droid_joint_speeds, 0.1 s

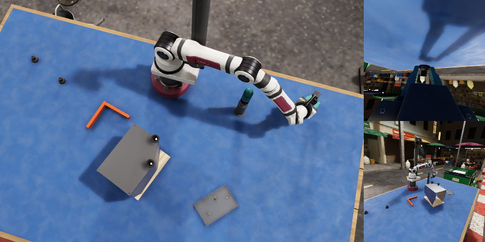R joints -80 70 65 56 57 46, -65 606 32, -64 42 -64, -54 -84 -1, 30. Camera 560 228 1307, -29 -10 -95, -29 96 -1

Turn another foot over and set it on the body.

[0.05, -0.45, 0.44, -0.76, -0.29, 0.69, 0.70]
